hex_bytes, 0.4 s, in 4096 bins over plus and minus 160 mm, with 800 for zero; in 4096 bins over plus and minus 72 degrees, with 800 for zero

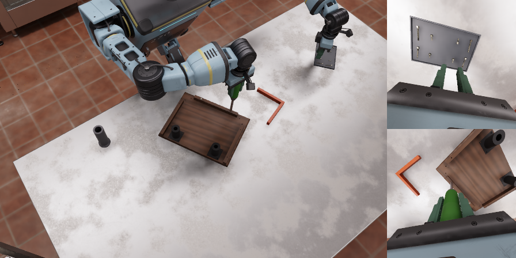R 165 1016 727, 0 100 1, -82 0 -58, 33. L 593 1164 1045, 0 100 0, -27 0 -96, 26. Base. Camera 1961, 1 88 48, 100 -1 0

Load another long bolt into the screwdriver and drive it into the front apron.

800800800800800800FFF800800800800800800C46800800800
